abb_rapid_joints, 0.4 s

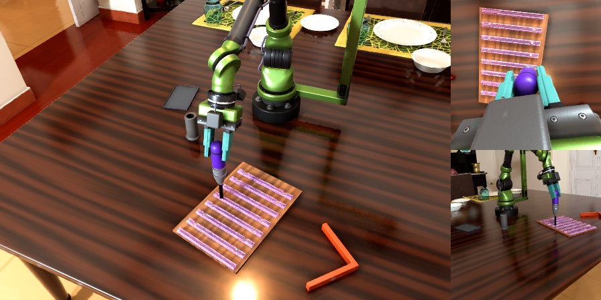R joints -10 14 -13 105 -6 49 -22, 462 -3 186, 35 2 -94, 5 -100 0, 35. Camera 1064 321 819, -66 -33 -68, -41 91 -4
MoveAbsJ [-9.9,13.7,-12.6,104.6,-5.6,48.6,-21.9], vmax, fine, tool0;
g_MoveTo 35.2;

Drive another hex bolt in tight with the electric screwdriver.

MoveAbsJ [-9.9,13.9,-12.6,105.3,-5.2,47.5,-21.6], vmax, fine, tool0;
g_MoveTo 0.0;
